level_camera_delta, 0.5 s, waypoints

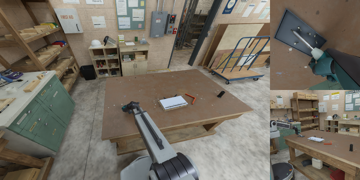R -116 815 644, -51 26 82, -14 91 -38, 0, tips 36 65 102, 19 31 73, 5 28 74, -9 26 68, -20 27 68. Base. Camera 872, 0 67 74, 100 0 0

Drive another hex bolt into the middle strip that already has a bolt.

R507518503509500483500t498503498i501498495m500501501r500500492l502500484 B500500500
